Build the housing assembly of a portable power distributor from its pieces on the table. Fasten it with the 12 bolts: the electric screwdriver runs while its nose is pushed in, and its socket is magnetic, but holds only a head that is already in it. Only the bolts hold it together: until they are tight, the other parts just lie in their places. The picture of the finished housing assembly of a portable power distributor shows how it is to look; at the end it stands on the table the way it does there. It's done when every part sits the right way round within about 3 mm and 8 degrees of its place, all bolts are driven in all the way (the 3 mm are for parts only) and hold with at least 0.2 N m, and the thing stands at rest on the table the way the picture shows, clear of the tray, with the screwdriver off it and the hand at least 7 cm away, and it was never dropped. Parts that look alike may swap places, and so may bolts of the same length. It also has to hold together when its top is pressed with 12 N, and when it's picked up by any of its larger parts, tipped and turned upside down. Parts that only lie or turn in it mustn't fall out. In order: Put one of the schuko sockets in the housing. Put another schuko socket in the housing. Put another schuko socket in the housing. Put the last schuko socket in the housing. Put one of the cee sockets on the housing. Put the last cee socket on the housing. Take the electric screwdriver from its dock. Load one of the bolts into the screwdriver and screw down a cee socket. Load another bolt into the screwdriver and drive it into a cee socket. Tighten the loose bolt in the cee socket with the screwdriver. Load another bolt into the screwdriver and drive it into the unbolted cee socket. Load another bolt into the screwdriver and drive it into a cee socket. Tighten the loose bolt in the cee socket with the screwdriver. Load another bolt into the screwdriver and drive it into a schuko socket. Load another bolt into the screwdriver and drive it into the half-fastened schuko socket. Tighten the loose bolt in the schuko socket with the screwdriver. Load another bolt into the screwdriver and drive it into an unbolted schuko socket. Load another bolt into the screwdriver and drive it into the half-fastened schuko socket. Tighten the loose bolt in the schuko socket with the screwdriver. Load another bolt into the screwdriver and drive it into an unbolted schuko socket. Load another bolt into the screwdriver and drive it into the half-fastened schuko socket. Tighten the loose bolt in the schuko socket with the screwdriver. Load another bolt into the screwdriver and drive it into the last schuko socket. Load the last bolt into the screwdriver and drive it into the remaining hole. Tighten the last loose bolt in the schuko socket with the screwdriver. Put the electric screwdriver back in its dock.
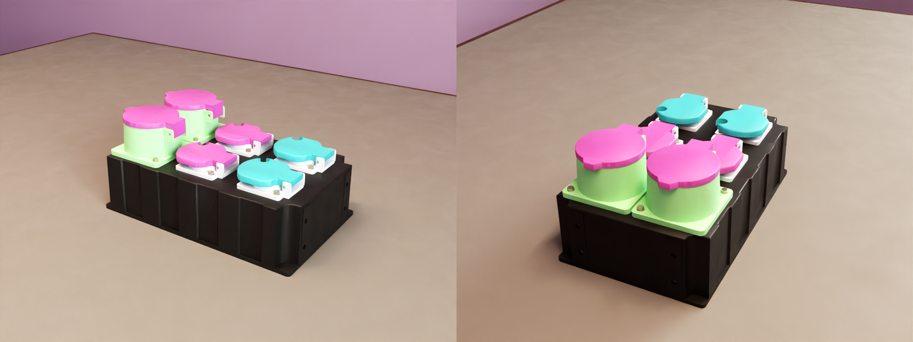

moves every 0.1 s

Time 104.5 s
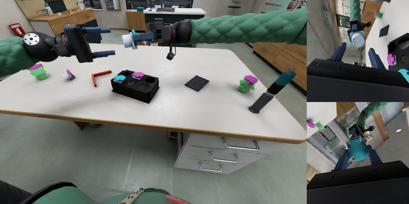C545 R476536366405504470528468409051e639518325 L456537361595504532496600500065e305553271

R503509510524498495500 L457512507482497505500
R495511511528497494500 L456517514477497506500
R491513512529495493500e478478509 L456520519476495507500
R490512511530494493500 L456521520475494507500
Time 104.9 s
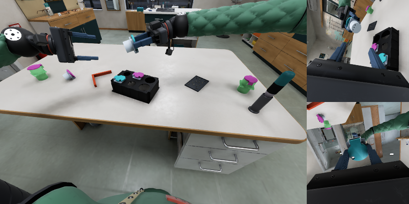C545 R474542371408525470532504405051e635511326 L437546367592522534489594468065e302551258

R490511510529493494500 L457520519476493507500
R491512510528491494500 L456519519476491508500
R491512511527490493500 L456518519477490508500
R491511511527489493500 L456519519477489507500
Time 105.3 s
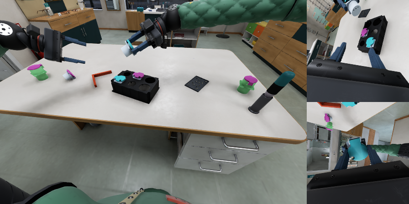C545 R469548376415545472547538420051e626503329 L418555376584544533487575435065e302550254

R491512511527487493500 L454520520477488507500
R492511511526486493500e471485509 L456519519479488508500
R493511511525485492500 L456519519479486508500
R492511510524484492500 L456518518480485508500
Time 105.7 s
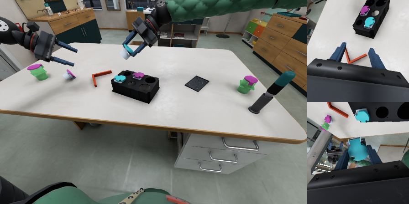C545 R466554382427564475566556451051e615496331 L398564384572562531496549413065e302550256

R492511511523483492500 L455518519481484508500
R493511511522482492500 L455518519481483508500
R493511511522480492500 L455518519482482508500
R492510511520480491500 L455518519483482509500
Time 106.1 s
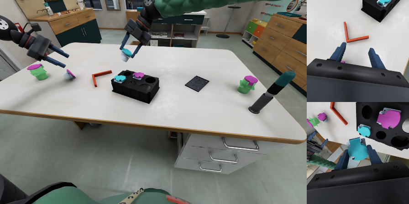C545 R462559387442579480582557491051e604492335 L378572393557577528515524404065e303551260

R492510511519479491500 L454518519484481509500
R493510511518478490500 L455517519485480509500
R493510511517477490500e462498511 L456518518486480509500
R493509511516476490500 L458519517487480510500e505503523
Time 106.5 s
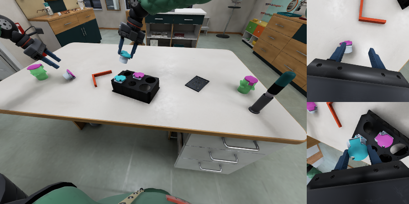C545 R459564391458590485585545527051e591489338 L361580400542588524537507407065e305553267

R493510512515475489500 L466521516489481510500
R494511511513475489500 L476522513491483509500
R496512508511475489500 L489522509494487506500
R498512506510475489500 L498519506496491505500
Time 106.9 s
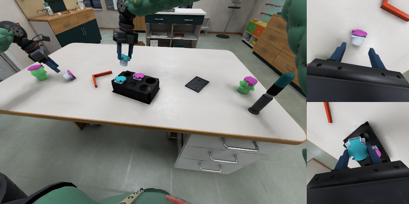C545 R457571397481598491571520568051e578489341 L350592406525595519560500420065e306555273

R501515503509475488500 L503513502498495503500
R503516501508476488500 L504507500
R503516500506479490500e473507504 L502502499
R502515499504484492500 Le502500506
